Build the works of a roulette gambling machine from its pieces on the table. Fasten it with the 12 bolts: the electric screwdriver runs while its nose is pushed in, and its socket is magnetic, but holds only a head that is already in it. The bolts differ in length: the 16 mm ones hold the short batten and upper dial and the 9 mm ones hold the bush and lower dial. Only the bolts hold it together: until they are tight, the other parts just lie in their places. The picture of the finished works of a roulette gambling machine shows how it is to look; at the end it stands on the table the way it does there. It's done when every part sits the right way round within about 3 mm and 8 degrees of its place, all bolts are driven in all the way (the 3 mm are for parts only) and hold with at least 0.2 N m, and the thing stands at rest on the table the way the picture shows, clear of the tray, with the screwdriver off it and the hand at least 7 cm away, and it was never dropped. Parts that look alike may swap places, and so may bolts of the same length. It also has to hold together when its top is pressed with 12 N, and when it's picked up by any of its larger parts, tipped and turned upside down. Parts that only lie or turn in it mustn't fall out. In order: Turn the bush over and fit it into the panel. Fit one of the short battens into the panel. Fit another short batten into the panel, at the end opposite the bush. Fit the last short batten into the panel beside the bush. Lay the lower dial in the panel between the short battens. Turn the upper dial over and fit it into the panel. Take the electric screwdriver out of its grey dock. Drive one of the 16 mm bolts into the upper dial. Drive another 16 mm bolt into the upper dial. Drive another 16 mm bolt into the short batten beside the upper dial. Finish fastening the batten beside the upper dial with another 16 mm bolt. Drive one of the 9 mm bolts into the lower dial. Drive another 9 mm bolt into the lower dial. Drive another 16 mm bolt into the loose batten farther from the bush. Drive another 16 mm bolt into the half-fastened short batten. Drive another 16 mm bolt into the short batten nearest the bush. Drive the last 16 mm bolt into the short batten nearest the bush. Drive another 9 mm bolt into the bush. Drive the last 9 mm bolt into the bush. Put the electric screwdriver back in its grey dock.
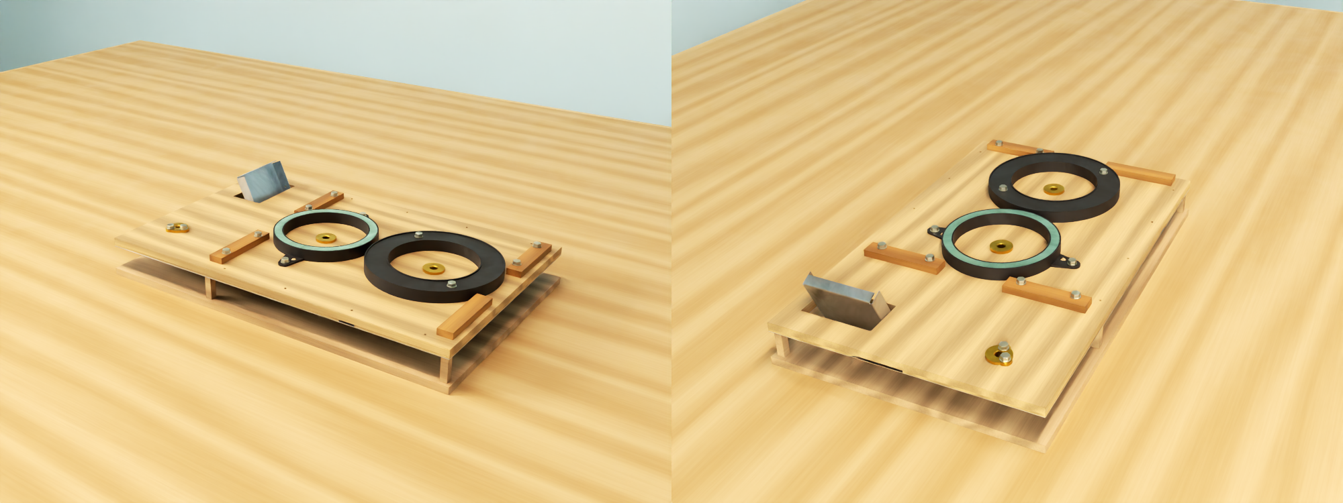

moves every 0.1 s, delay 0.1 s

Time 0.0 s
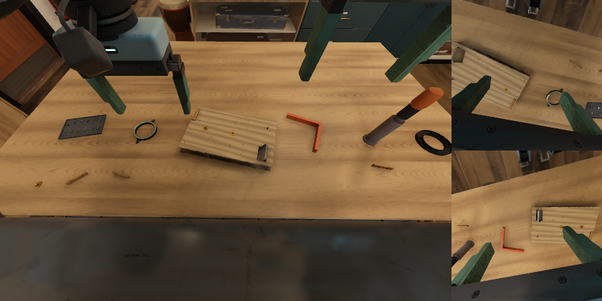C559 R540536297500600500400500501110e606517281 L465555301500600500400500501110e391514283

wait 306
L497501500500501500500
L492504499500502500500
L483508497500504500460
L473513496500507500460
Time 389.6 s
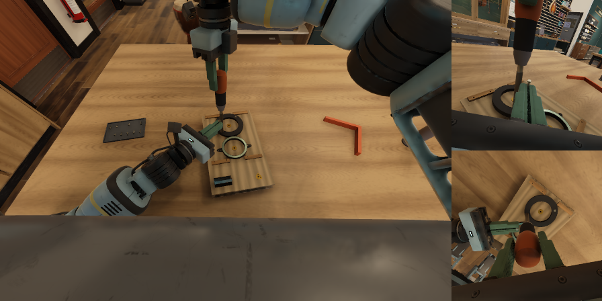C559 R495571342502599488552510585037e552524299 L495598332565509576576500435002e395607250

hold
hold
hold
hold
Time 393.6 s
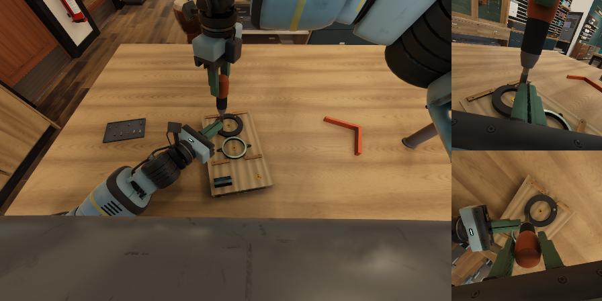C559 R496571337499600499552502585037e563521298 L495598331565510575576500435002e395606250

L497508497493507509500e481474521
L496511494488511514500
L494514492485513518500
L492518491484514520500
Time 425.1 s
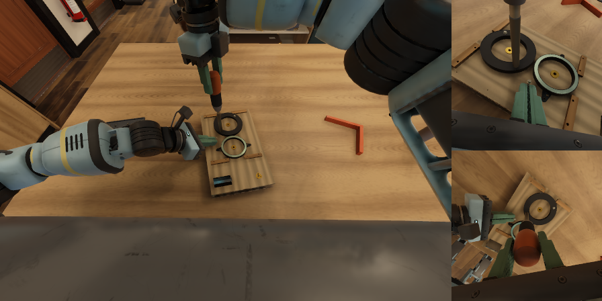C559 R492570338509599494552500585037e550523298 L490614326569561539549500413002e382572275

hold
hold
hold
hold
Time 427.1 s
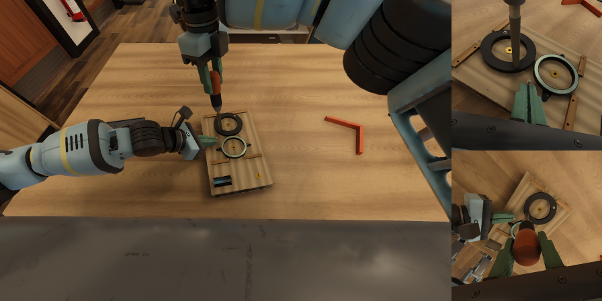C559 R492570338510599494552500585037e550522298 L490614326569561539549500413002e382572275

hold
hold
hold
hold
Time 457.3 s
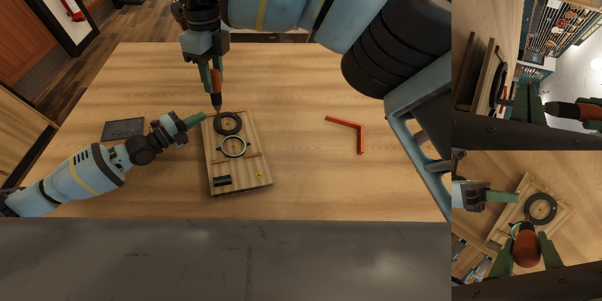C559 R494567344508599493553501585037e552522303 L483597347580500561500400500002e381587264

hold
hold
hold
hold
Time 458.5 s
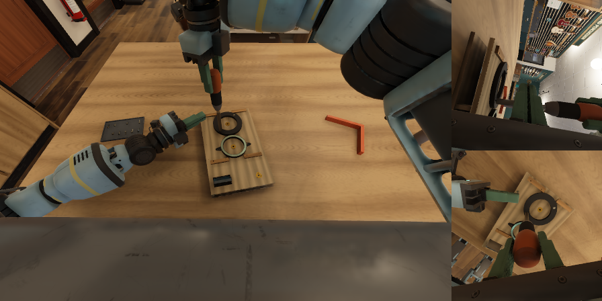C559 R494567344508599493553501585037e552522303 L483597347580500561500400500002e381587264

hold
hold
hold
hold
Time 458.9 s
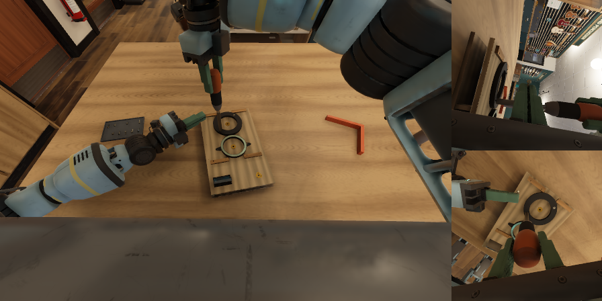C559 R494567344508599493553501585037e552522303 L483597347579500561500400500002e381587264

hold
hold
hold
hold
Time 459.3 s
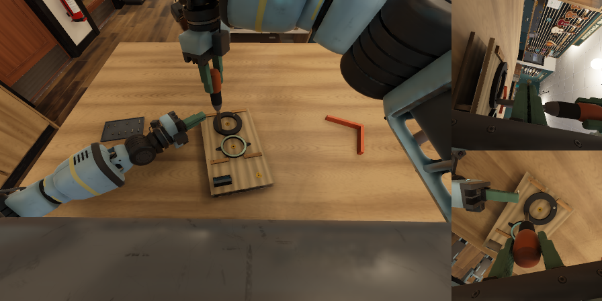C559 R494567344508599493553501585037e552522303 L483597347579500561500400500002e381587264

hold
hold
hold
hold
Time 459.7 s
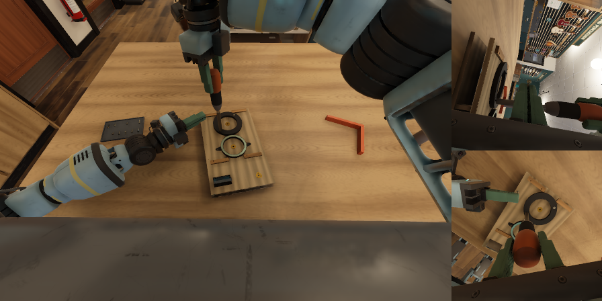C559 R494567344508599493553501585037e552522303 L483597347579500561500400500002e381587264

hold
hold
hold
hold
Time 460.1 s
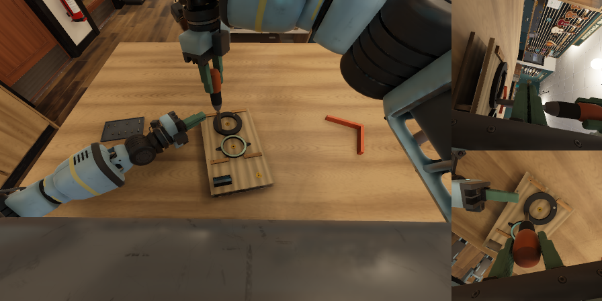C559 R494567344508599493553501585037e552522303 L483597347579500561500400500002e381587264

hold
hold
hold
hold
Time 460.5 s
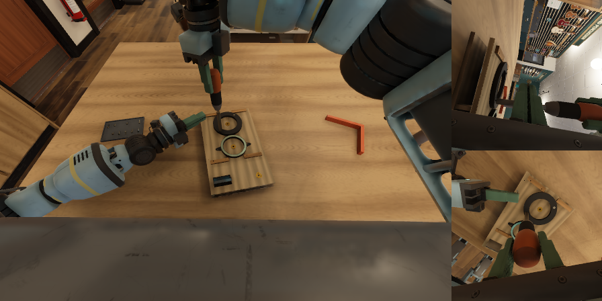C559 R494567344508599493553501585036e552522303 L483597347579500561500400500002e381587264

hold
hold
hold
hold
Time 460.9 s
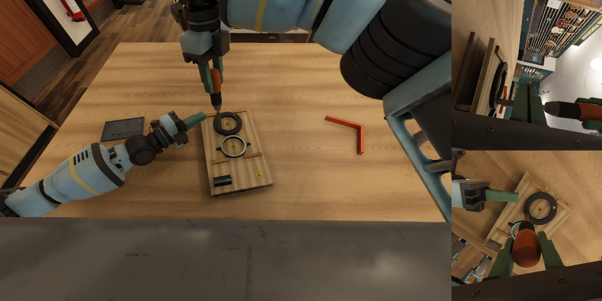C559 R494567344509599493553501585037e552522303 L483597347579500561500400500002e381587264

R499502500500500501514
R499502500500500501509
hold
hold
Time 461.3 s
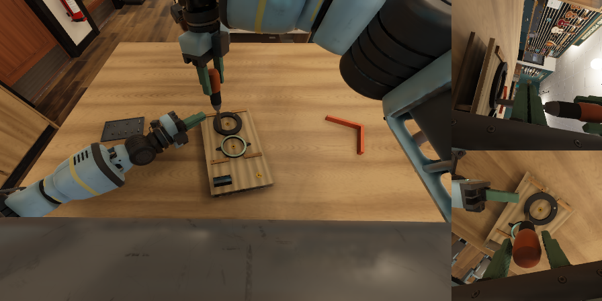C559 R493568343508599493553502585046e552522303 L483597347579500561500400500002e381587264

hold
hold
hold
hold
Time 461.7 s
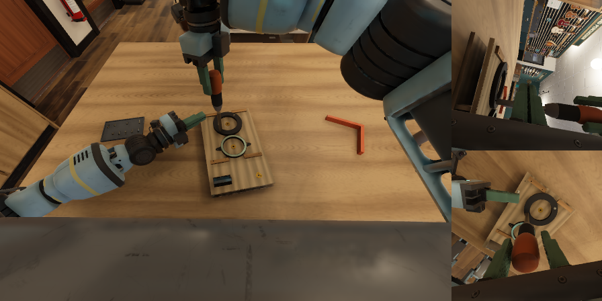C559 R493568343508599493553502585046e552522303 L483597347579500561500400500002e381587264

hold
hold
hold
hold
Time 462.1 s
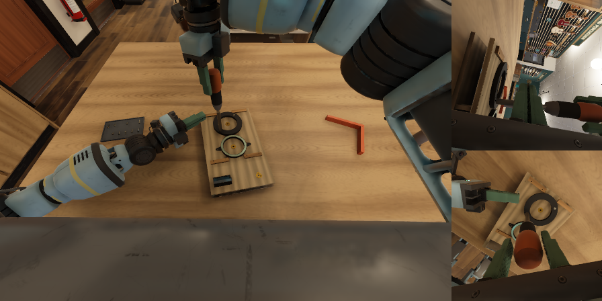C559 R493568343508599493553502585046e552522303 L483597347579500561500400500002e382587264

hold
hold
R500501500
R500502501500498500510
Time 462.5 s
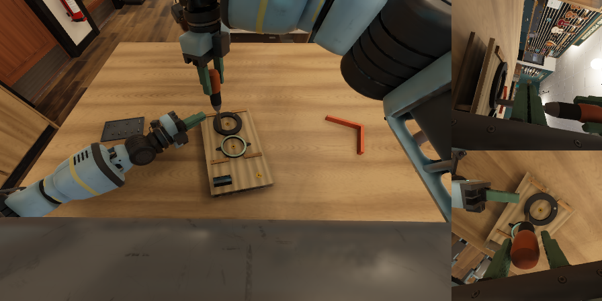C559 R493568343508599493553502585046e552523303 L483597347579500561500400500002e382587264

R501503501500494500500
R500503501499488501500
R500504501498480502500
R500505501498474502500
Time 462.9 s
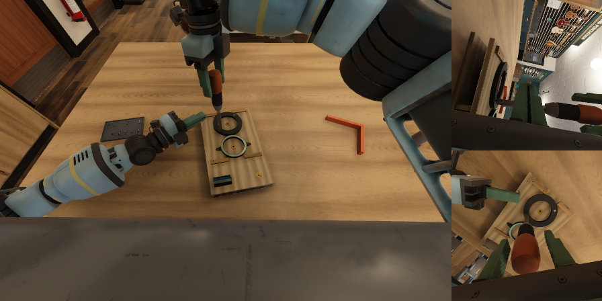C559 R494569344507599493541503591056e552524304 L483597347579500561500400500002e382587264

R501505501498469502500
R500505500497466502500
R500505500497464502500
R500505500497464503500
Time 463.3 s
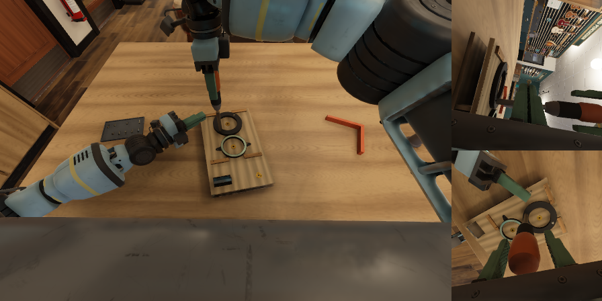C559 R494571344508599493493508599056e552526304 L483597347579500561500400500002e382587264

R500504500497465503500
R500504499497466502500
R500504499497470502500
R500504499498476502500
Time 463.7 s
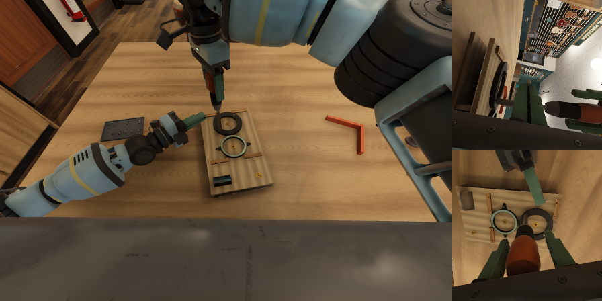C559 R493573344508599493444510582056e552527304 L483597347579500561500400500002e381587264

R500503499498483501500
R500501500499490501500
R500500500500495500500
hold
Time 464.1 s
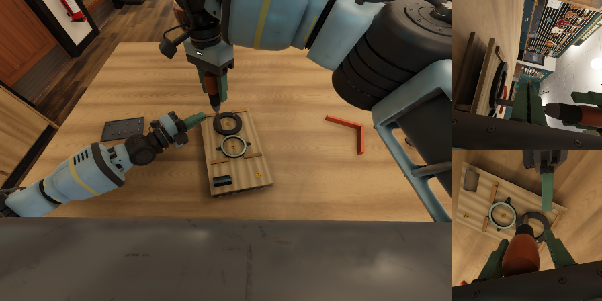C559 R493574344508599492426511567056e553528304 L483597347579500561500400500002e381587264

hold
hold
hold
hold
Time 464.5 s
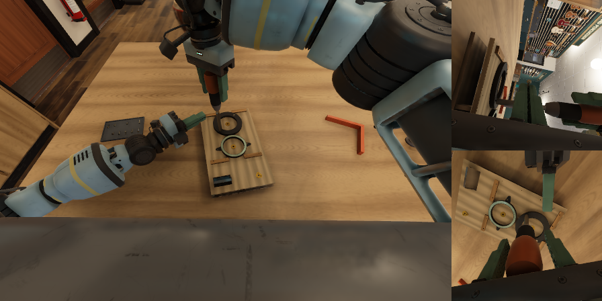C559 R494574344508599493426511566056e553528304 L483597347579500561500400500002e382587264

hold
R500502500
R500503499
R500504499501501500500
